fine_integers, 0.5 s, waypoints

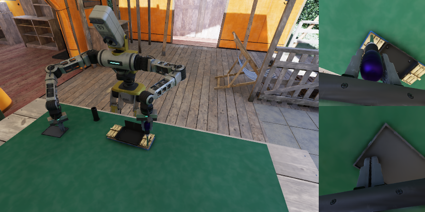R 494 -260 15, 0 0 -100, 83 -56 0, 2. L 458 374 186, 0 -1 -100, 31 -95 1, 35. Base. Camera 1111 638 852, -78 -23 -59, -30 95 2
49367,-26033,1511,-27747,-14709,-26,174,45828,37381,18621,30974,4901,53,3461,0,0,0

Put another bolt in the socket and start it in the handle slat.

49352,-24942,5025,-28485,-9947,159,0,45912,37318,17755,31020,4782,35,0,-15,0,0
